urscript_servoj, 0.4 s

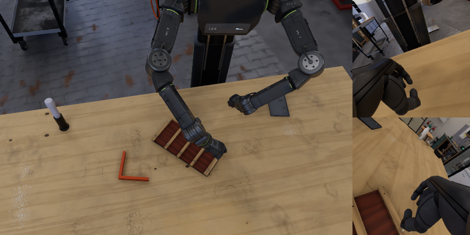R joints 74 21 -101 55 122 -46 -65, 595 -57 108, 0 -1 -100, 17 99 -1, 12, tips 14 22 90, 14 56 92, 5 36 62, -8 34 55, -18 33 50. L joints 74 23 -122 92 -64 64 90, 301 96 36, -13 24 -96, 88 48 0, 5, tips 15 -27 90, 15 -52 92, 6 -37 62, -8 -34 55, -18 -33 50. Torso joints 779. Base. Camera 1132 -234 1200, -55 1 -84, 1 100 1
servoj([1.2967, 0.3711, -1.7558, 0.9665, 2.1370, -0.7974, -1.1274]) # right
rq_move(218) # right
set_thumb([0.014, 0.022, 0.090]) # right
set_index([0.014, 0.056, 0.092]) # right
set_middle([0.005, 0.036, 0.062]) # right
set_ring([-0.008, 0.034, 0.055]) # right
set_little([-0.018, 0.033, 0.050]) # right
servoj([1.2929, 0.3983, -2.1300, 1.6073, -1.1228, 1.1097, 1.5700]) # left
rq_move(241) # left
set_thumb([0.015, -0.027, 0.090]) # left
set_index([0.015, -0.052, 0.092]) # left
set_middle([0.006, -0.037, 0.062]) # left
set_ring([-0.008, -0.034, 0.055]) # left
set_little([-0.018, -0.033, 0.050]) # left
set_torso([0.779])
set_base([0.000, 0.000, 0.0000])

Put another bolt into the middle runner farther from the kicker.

servoj([1.3037, 0.3600, -1.7657, 0.9720, 2.1278, -0.7894, -1.1054]) # right
set_index([0.015, 0.057, 0.092]) # right
servoj([1.2939, 0.4175, -2.1328, 1.6193, -1.1272, 1.1052, 1.5584]) # left
set_ring([-0.008, -0.033, 0.055]) # left
set_base([-0.005, 0.043, 0.0387])
